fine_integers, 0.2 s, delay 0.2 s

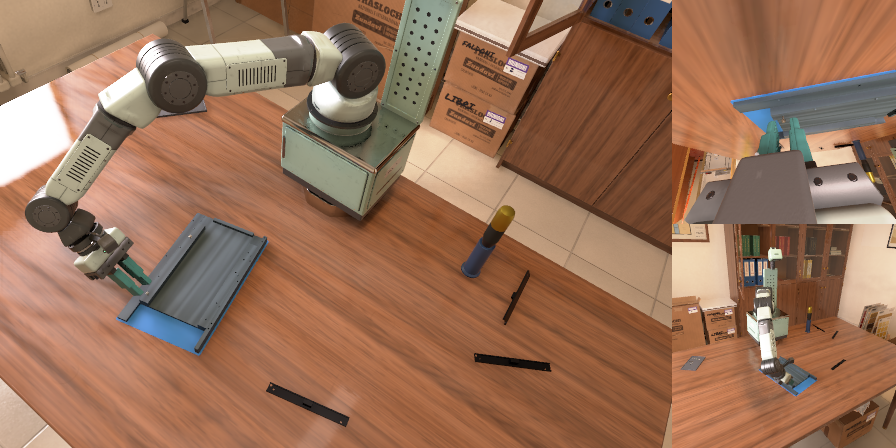R 535 -140 811, -15 62 -77, -97 -24 0, 18. Camera 781 397 1703, -56 -28 -78, -57 81 12
53511,-14000,81111,-20631,16139,7398,1798

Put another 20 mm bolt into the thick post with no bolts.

51913,-15381,82452,-21521,16482,6553,1798
